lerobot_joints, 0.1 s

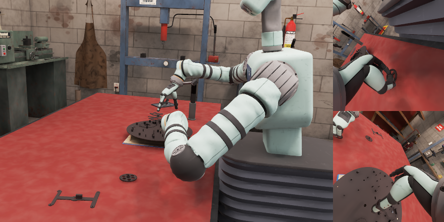R joints 21 75 -11 123 100 -73 16, 432 -280 154, 0 0 -100, 71 71 0, 61, tips 13 -10 103, 13 89 104, 5 37 63. L joints 47 37 -62 117 86 -74 -5, 313 1 21, 0 0 -100, 21 98 0, 0, tips 15 -30 91, 16 -45 92, 5 -38 53. Torso joints 219. Base. Camera 209 1106 501, 16 -96 -25, -98 -17 5
{"right_j1.pos": 20.9, "right_j2.pos": 74.5, "right_j3.pos": -10.7, "right_j4.pos": 123.4, "right_j5.pos": 100.4, "right_j6.pos": -73.0, "right_j7.pos": 16.3, "right_grip.pos": 75, "right_thumb_x.pos": 12.8, "right_thumb_y.pos": -10.5, "right_thumb_z.pos": 103.0, "right_index_x.pos": 13.2, "right_index_y.pos": 88.9, "right_index_z.pos": 103.6, "right_middle_x.pos": 5.1, "right_middle_y.pos": 36.5, "right_middle_z.pos": 62.9, "left_j1.pos": 46.8, "left_j2.pos": 37.3, "left_j3.pos": -61.6, "left_j4.pos": 117.4, "left_j5.pos": 86.3, "left_j6.pos": -73.6, "left_j7.pos": -5.4, "left_grip.pos": 0, "left_thumb_x.pos": 14.9, "left_thumb_y.pos": -30.3, "left_thumb_z.pos": 90.5, "left_index_x.pos": 15.7, "left_index_y.pos": -45.0, "left_index_z.pos": 91.7, "left_middle_x.pos": 5.4, "left_middle_y.pos": -37.6, "left_middle_z.pos": 52.7, "t1.pos": 219.0, "forward.pos": 0.0, "left.pos": 0.0, "turn_left.pos": 0.0}

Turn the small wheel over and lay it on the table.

{"right_j1.pos": 20.9, "right_j2.pos": 74.5, "right_j3.pos": -10.8, "right_j4.pos": 123.4, "right_j5.pos": 100.4, "right_j6.pos": -73.0, "right_j7.pos": 16.3, "right_grip.pos": 75, "right_thumb_x.pos": 13.1, "right_thumb_y.pos": -11.0, "right_thumb_z.pos": 103.8, "right_index_x.pos": 13.2, "right_index_y.pos": 88.9, "right_index_z.pos": 103.6, "right_middle_x.pos": 5.0, "right_middle_y.pos": 36.5, "right_middle_z.pos": 62.7, "left_j1.pos": 46.8, "left_j2.pos": 37.3, "left_j3.pos": -61.5, "left_j4.pos": 117.4, "left_j5.pos": 86.3, "left_j6.pos": -73.6, "left_j7.pos": -5.4, "left_grip.pos": 1, "left_thumb_x.pos": 15.0, "left_thumb_y.pos": -36.3, "left_thumb_z.pos": 87.9, "left_index_x.pos": 16.6, "left_index_y.pos": -39.1, "left_index_z.pos": 87.9, "left_middle_x.pos": 5.4, "left_middle_y.pos": -37.7, "left_middle_z.pos": 52.7, "t1.pos": 219.1, "forward.pos": 0.0, "left.pos": 0.1, "turn_left.pos": 0.0}
